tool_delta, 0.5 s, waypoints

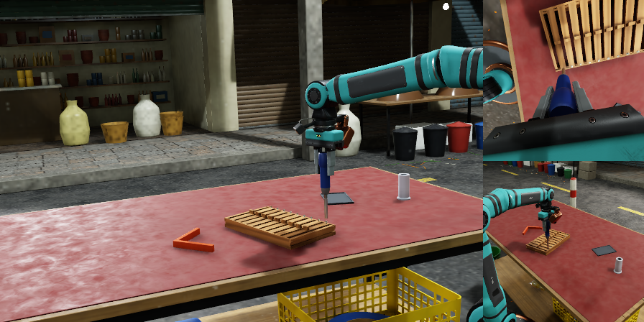R 230 339 1581, 0 100 -1, -62 0 78, 35. Base. Camera 532, -1 19 98, 100 5 0

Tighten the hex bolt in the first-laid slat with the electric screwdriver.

R500500507500500500490 B500500500
